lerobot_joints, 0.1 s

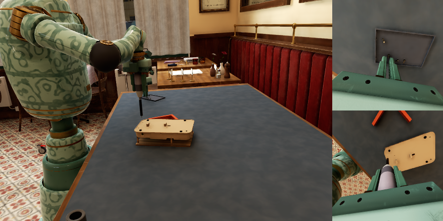R joints 71 30 -76 115 115 -124 54, 387 -95 217, -1 1 -100, 94 -34 -1, 33. L joints 15 62 -26 79 89 -85 -115, 374 528 28, 0 0 -100, 62 -79 0, 8. Torso joints 374. Base. Camera 474 -1170 465, 2 95 -31, 100 -4 -6
{"right_j1.pos": 71.5, "right_j2.pos": 30.1, "right_j3.pos": -76.1, "right_j4.pos": 115.2, "right_j5.pos": 115.3, "right_j6.pos": -123.6, "right_j7.pos": 53.7, "right_grip.pos": 30, "left_j1.pos": 14.5, "left_j2.pos": 61.7, "left_j3.pos": -25.8, "left_j4.pos": 78.8, "left_j5.pos": 88.5, "left_j6.pos": -84.8, "left_j7.pos": -115.3, "left_grip.pos": 8, "t1.pos": 374.2, "forward.pos": 0.0, "left.pos": 0.0, "turn_left.pos": 0.0}

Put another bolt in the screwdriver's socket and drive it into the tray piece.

{"right_j1.pos": 71.6, "right_j2.pos": 30.1, "right_j3.pos": -76.1, "right_j4.pos": 115.2, "right_j5.pos": 115.5, "right_j6.pos": -123.6, "right_j7.pos": 53.8, "right_grip.pos": 21, "left_j1.pos": 14.0, "left_j2.pos": 61.3, "left_j3.pos": -25.7, "left_j4.pos": 78.7, "left_j5.pos": 87.8, "left_j6.pos": -83.7, "left_j7.pos": -116.1, "left_grip.pos": 8, "t1.pos": 374.3, "forward.pos": 0.1, "left.pos": 0.2, "turn_left.pos": 0.0}
